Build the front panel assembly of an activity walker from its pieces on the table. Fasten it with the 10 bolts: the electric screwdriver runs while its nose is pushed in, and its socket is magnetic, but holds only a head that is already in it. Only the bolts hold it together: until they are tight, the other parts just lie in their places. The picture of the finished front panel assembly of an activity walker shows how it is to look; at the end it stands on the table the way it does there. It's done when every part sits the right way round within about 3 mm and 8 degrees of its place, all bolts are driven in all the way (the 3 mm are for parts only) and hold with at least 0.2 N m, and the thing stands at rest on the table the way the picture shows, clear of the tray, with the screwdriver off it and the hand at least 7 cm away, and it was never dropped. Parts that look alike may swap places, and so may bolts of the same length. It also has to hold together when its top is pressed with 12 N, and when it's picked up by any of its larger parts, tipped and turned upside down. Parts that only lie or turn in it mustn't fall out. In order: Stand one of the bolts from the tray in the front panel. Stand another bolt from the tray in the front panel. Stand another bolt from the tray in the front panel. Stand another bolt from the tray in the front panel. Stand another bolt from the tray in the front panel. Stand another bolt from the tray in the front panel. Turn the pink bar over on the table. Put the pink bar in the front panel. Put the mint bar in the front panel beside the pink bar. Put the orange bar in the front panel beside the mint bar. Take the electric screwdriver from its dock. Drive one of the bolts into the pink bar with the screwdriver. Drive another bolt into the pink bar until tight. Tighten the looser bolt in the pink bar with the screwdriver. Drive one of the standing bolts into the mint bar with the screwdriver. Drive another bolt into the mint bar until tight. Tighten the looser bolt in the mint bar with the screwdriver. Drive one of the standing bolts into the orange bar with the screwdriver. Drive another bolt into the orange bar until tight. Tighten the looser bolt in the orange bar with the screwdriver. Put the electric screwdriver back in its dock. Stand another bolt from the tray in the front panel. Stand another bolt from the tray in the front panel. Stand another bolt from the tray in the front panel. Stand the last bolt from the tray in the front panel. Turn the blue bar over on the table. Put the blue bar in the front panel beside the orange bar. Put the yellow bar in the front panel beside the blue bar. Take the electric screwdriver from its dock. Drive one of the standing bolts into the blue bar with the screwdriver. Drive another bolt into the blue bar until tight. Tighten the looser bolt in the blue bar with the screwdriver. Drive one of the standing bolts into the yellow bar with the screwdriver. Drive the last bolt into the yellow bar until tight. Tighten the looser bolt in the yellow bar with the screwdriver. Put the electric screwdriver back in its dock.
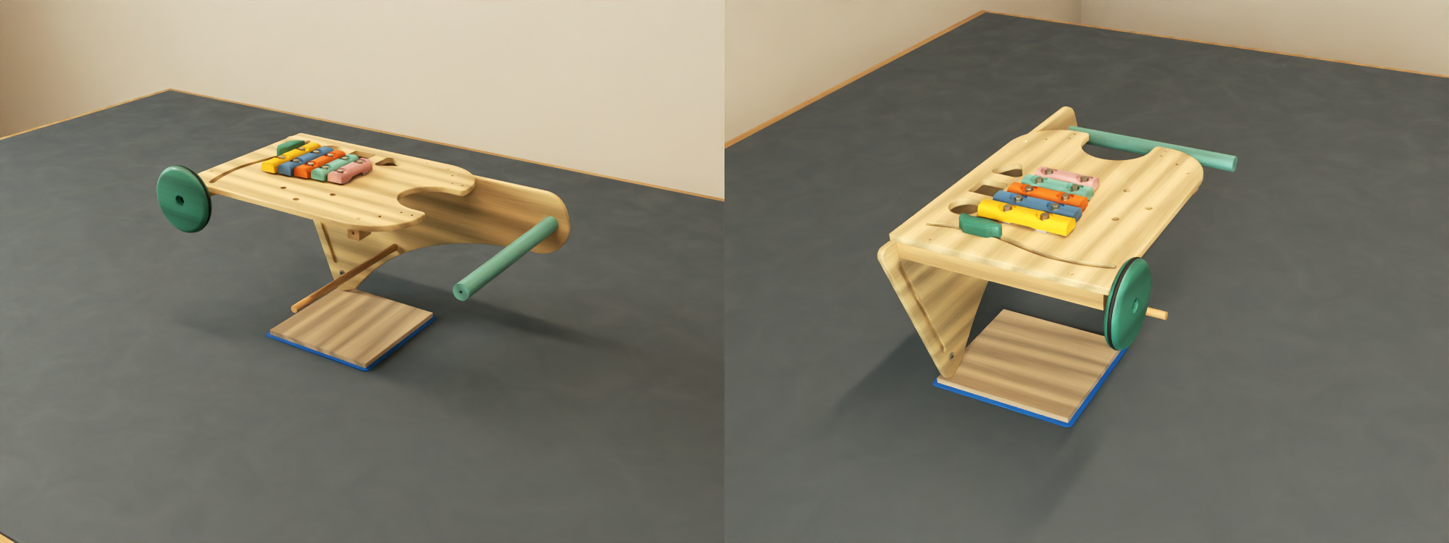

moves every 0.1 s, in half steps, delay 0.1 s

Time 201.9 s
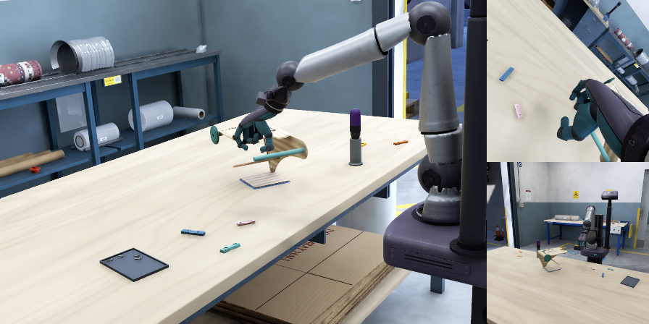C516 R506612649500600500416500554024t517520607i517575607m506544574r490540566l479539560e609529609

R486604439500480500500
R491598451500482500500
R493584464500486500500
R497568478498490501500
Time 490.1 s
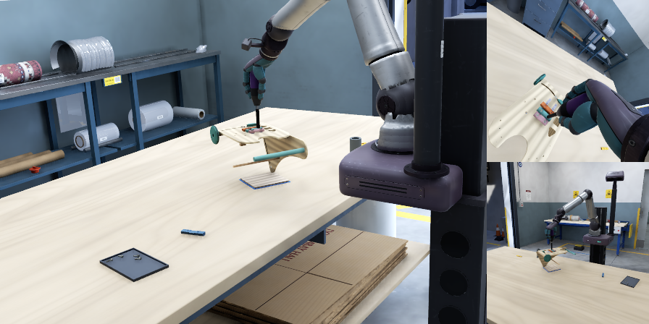C516 R510584720500600502442499581026t514525624i521565625m504566625r488561622l472562609e569493631

hold
hold
Rt504534487
hold
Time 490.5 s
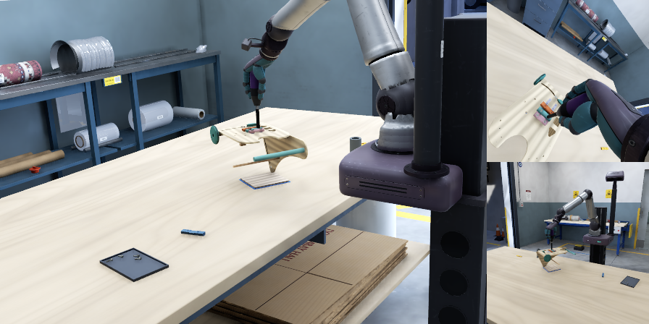C516 R510584720500600502442499581026t514525624i521565625m504566625r488561622l472562609e569493631

hold
R503506501
hold
hold
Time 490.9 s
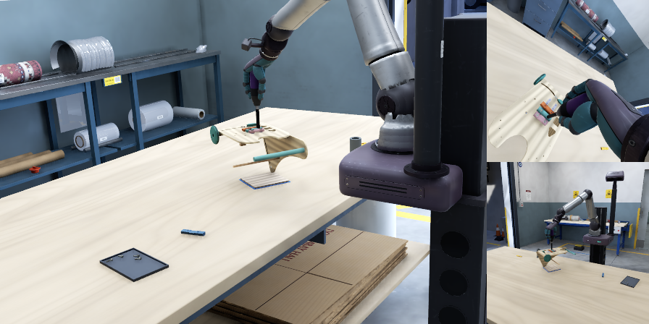C516 R510584720500600502442499581026t514525624i521565625m504566625r488561622l472562609e569493631

hold
hold
hold
Rt512535487m501488496
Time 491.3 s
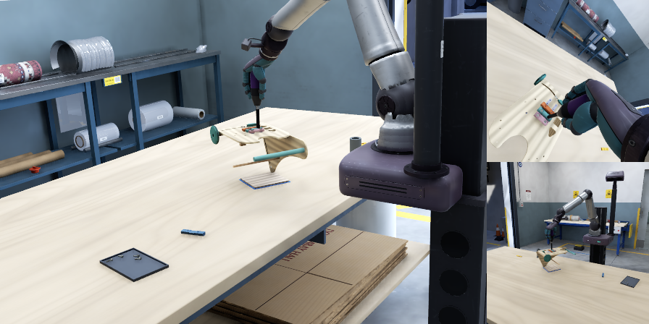C516 R510584720500600502441499581025t506525623i522563625m504567625r488561622l472562609e569493631

Rt517535487i498484494
R504506499i498482493
Rt509536486m500490496
Rt506535486
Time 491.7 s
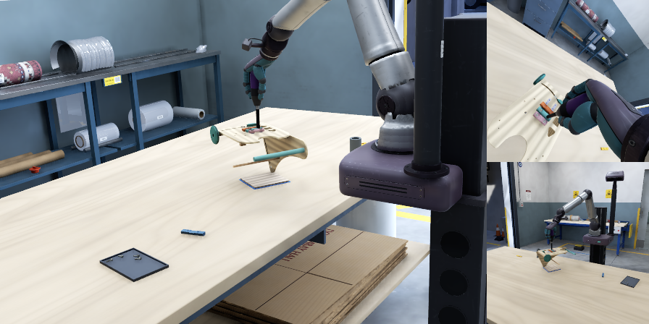C516 R510584720500600502442499581026t516525624i521565625m504565625r488561622l472562609e569493631

Rt504535486
hold
Rm501491497
hold
